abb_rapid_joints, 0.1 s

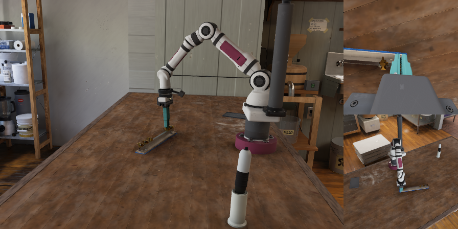R joints 20 46 94 -13 51 -14, 397 -142 39, -7 3 -100, -35 -94 -1, 2. Camera 251 1308 470, 8 -96 -25, -100 -9 2
MoveAbsJ [20.1,45.9,94.5,-12.6,50.6,-13.7], vmax, fine, tool0;
g_MoveTo 2.1;

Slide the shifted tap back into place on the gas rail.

g_MoveTo 0.0;
